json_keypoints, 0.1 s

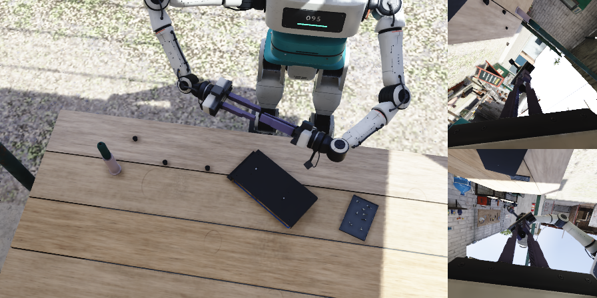R 450 -154 290, 34 94 0, -94 34 0, 27. L 463 -117 289, -34 -94 0, 67 -24 70, 18. Base. Camera 1278 -70 1661, -44 -11 -89, -16 99 -4
{"right": {"points": [409.4, -266.6, 289.7, 471.9, -161.6, 289.5, 427.6, -145.7, 289.6]}, "left": {"points": [503.8, -4.0, 289.2, 475.6, -121.5, 302.0, 450.5, -112.4, 275.5]}, "base": [0.0, 0.0, 0.000]}

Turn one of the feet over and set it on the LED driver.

{"right": {"points": [411.7, -259.1, 288.1, 475.8, -154.6, 288.8, 428.7, -137.7, 288.8]}, "left": {"points": [503.8, -4.0, 289.2, 469.9, -119.3, 296.0, 456.3, -114.4, 281.6]}}
